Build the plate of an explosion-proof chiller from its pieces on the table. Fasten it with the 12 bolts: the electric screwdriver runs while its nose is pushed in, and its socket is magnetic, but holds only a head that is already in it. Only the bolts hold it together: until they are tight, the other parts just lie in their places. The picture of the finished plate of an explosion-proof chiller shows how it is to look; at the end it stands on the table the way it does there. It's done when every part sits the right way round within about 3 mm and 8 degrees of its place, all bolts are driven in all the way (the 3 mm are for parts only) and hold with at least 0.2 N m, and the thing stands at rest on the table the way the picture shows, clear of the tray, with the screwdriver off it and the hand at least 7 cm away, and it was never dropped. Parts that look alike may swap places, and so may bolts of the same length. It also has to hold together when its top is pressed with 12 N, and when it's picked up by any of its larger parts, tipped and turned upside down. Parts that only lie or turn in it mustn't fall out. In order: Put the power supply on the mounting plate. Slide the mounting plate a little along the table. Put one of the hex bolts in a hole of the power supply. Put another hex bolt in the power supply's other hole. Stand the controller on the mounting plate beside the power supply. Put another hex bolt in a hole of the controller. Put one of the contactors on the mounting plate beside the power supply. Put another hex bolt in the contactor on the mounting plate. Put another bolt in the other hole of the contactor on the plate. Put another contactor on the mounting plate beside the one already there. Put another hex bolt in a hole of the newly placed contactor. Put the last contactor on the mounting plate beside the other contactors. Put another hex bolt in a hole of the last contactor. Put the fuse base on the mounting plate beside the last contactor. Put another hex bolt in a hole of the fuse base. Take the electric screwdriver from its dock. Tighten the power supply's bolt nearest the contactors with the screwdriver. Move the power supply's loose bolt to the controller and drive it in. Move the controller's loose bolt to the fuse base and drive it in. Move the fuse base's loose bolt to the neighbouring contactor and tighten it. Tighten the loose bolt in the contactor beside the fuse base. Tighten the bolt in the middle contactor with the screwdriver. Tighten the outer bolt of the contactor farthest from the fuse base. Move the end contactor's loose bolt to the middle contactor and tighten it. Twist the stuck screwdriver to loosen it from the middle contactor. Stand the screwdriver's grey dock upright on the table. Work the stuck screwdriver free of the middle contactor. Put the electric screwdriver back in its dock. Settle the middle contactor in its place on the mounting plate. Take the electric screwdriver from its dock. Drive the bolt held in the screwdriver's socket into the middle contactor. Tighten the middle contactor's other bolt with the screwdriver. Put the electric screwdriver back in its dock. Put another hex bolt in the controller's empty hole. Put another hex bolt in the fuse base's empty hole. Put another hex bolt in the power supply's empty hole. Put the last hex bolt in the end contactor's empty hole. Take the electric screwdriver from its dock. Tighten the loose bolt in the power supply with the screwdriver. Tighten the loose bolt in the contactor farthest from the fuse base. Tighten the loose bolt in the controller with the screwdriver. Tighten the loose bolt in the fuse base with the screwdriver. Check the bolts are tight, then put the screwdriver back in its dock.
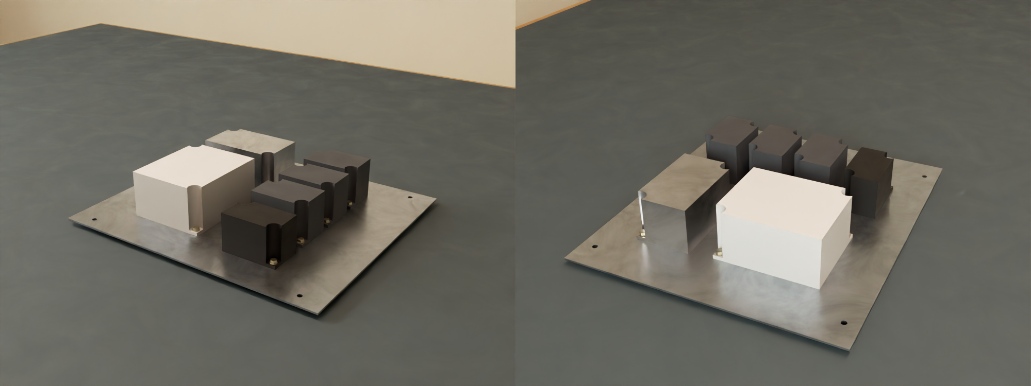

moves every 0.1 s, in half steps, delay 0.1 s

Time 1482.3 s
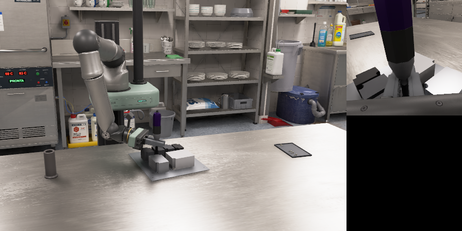C517 R492633577596516475476496403011e419535587

R506502500
hold
hold
hold
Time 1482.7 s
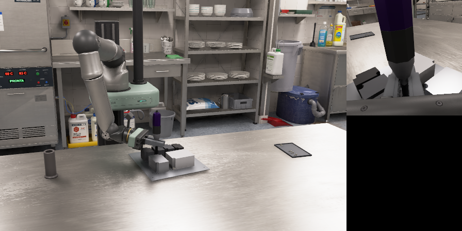C517 R491633577596516475476496403011e419535586

hold
hold
hold
hold
